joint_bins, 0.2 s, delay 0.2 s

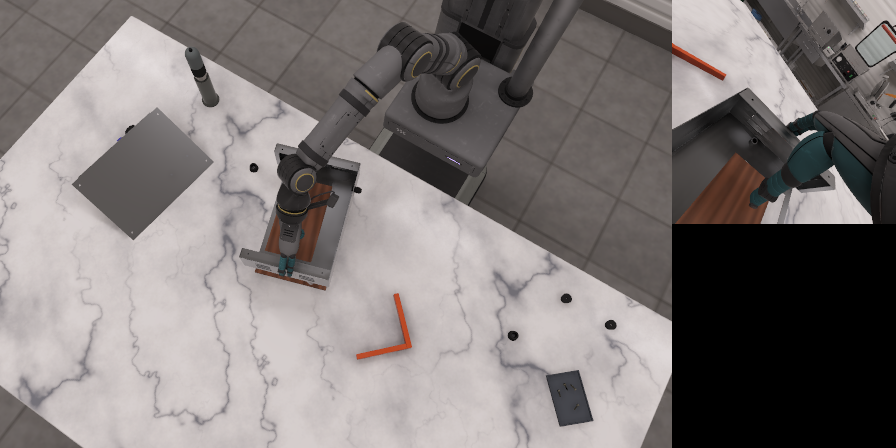R joints 20 36 8 78 24 36 -47, 623 -74 913, 1 0 -100, 96 28 1, 81, tips 13 -10 103, 18 89 104, 3 89 105. Torso joints 480. Base. Camera 845 176 2072, -27 -17 -95, -53 84 0

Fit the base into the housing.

124 133 125 118 125 132 134 255 128 128 128 128 128 128 128 128 128 128 128 128 128
